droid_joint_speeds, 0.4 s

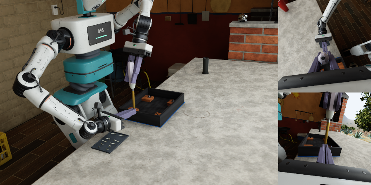R joints 45 65 -86 83 3 60 -132, 433 -189 81, 21 97 -8, 98 -21 0, 2. L joints 121 -9 -119 71 -29 53 134, 432 -190 237, -8 -43 -90, -98 21 -1, 28. Torso joints 334. Base. Camera 1050 -1151 637, -48 80 -38, 87 49 -5

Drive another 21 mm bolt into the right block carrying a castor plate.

[0.00, 0.00, 0.00, 0.00, 0.00, 0.00, 0.00, 1.00, -0.02, 0.00, -0.02, 0.02, -0.01, -0.04, 0.00, 1.00, 0.000, 0.000, 0.000, 0.000]
